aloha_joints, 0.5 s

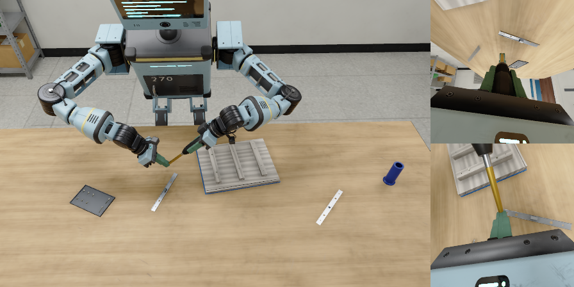R joints 116 37 -103 105 -77 40 -31, 486 -28 840, 1 64 -77, 100 -1 0, 0. L joints 96 45 -62 109 101 -67 132, 489 81 937, -2 -71 -71, 97 -19 17, 29. Torso joints 371. Base. Camera 1349 127 1871, -68 3 -73, 5 100 0
[1.672, 0.777, -1.084, 1.900, 1.768, -1.170, 2.306, 0.27, 2.021, 0.650, -1.792, 1.840, -1.349, 0.693, -0.543, 0.00, 0.371, 0.000, 0.000, 0.000]

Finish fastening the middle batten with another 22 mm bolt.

[1.671, 0.778, -1.083, 1.903, 1.768, -1.167, 2.306, 0.00, 2.021, 0.650, -1.793, 1.840, -1.348, 0.694, -0.544, 0.08, 0.371, 0.000, 0.000, 0.000]
